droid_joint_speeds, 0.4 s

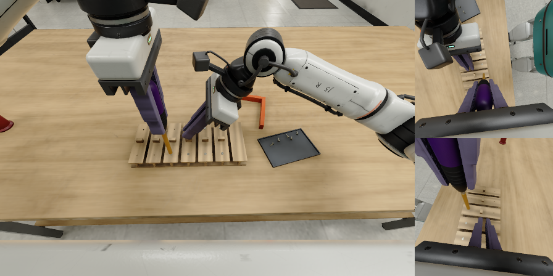R joints 69 27 -67 107 -96 75 -16, 417 51 57, 0 56 -83, 100 0 0, 10. L joints 90 27 -62 113 101 -115 -1, 362 95 167, 1 0 -100, -100 0 -1, 31. Torso joints 219. Base. Camera 142 0 418, 58 0 -82, 0 -100 0

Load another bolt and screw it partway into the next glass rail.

[0.00, 0.00, 0.00, 0.00, 0.00, 0.00, 0.00, 0.92, 0.00, 0.01, 0.01, 0.01, 0.00, 0.00, 0.00, 1.00, 0.000, 0.000, 0.000, 0.000]
